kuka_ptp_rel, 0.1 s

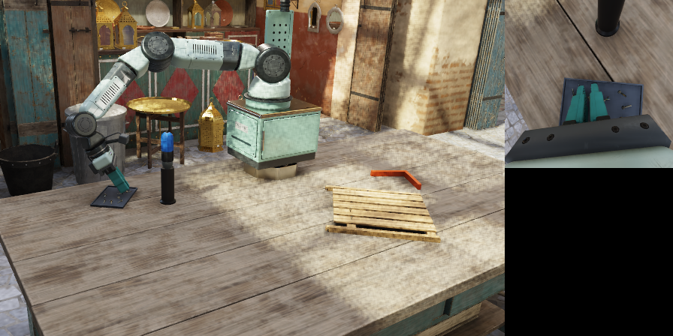R joints 113 80 34 62 -26 74 32, -25 -535 30, 20 45 -87, 92 -40 0, 11. Camera 1391 -1048 645, -77 54 -35, 56 83 4

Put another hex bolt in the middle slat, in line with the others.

PTP_REL {A1 -0.05, A2 0.24, A3 -0.07, A4 -0.29, A5 -0.02, A6 0.01, A7 -0.12}
